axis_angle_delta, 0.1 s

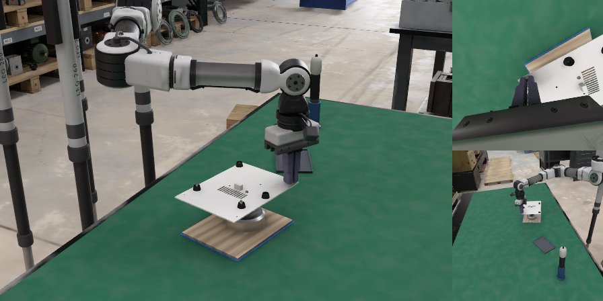R 750 -183 114, 1 0 -100, -50 -87 0, 4. Base. Camera 1153 -1236 670, -43 81 -40, 88 47 -1

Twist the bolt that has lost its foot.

position: 0.0 -0.1 0.0; rotation: 0.00 0.00 1.00 0.5; gripper: 0.0
